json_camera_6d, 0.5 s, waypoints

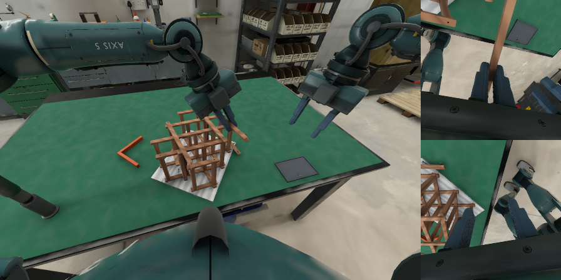R 243 -36 400, -19 74 65, 64 59 -49, 50. L 50 -40 396, 47 63 62, 80 -60 0, 8. Base. Head 0 45. Camera 550, 0 -71 -71
{"right": {"position": [0.243, -0.036, 0.400], "rotation": [0.749, -0.319, 0.581, 0.635, 0.595, -0.492], "gripper": 0.050}, "left": {"position": [0.050, -0.040, 0.396], "rotation": [-0.369, -0.493, 0.788, 0.800, -0.599, -0.001], "gripper": 0.008}, "base": [0.000, 0.000, 0.000], "head": [0.000, 0.784]}

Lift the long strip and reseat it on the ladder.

{"right": {"position": [0.151, -0.090, 0.399], "rotation": [0.337, -0.297, 0.894, 0.739, 0.671, -0.056], "gripper": 0.050}, "left": {"position": [0.051, -0.020, 0.347], "rotation": [0.120, -0.342, 0.932, 0.706, -0.631, -0.323], "gripper": 0.000}, "base": [0.000, 0.000, 0.000], "head": [0.001, 0.784]}
